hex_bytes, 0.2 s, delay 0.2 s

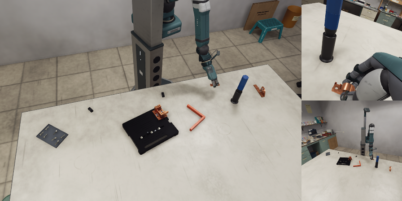R 417 986 979, 38 92 4, 5 2 -100, 10, tips 15 34 125, 25 58 126, 6 60 126. Base. Camera 1047, 0 76 65, 100 0 0

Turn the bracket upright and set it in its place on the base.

7518468867F381E868FFF800800800800800800800800800800800800
